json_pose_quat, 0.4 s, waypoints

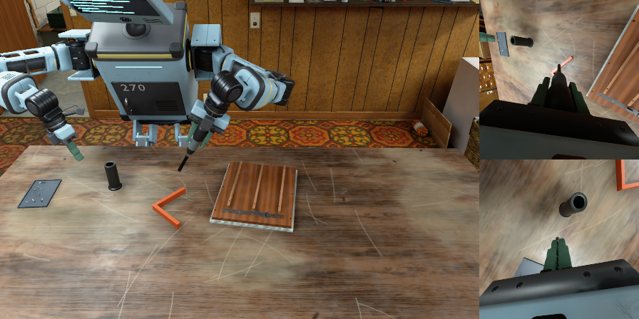R 456 -168 892, 2 32 -95, 67 70 25, 2. L 508 240 988, -4 -48 -88, 9 87 -48, 36. Base. Camera 1488 387 1587, -83 -1 -56, -1 100 0
{"right": {"position": [0.456, -0.168, 0.892], "rotation": [0.049, -0.357, -0.920, -0.153], "gripper": 0.002}, "left": {"position": [0.508, 0.240, 0.988], "rotation": [0.009, -0.048, -0.967, 0.249], "gripper": 0.036}, "base": [0.000, 0.000, 0.000]}

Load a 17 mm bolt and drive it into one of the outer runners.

{"right": {"position": [0.449, -0.070, 0.893], "rotation": [0.119, -0.539, -0.807, -0.211], "gripper": 0.000}, "left": {"position": [0.464, 0.174, 1.008], "rotation": [0.019, -0.044, -0.930, 0.365], "gripper": 0.000}}
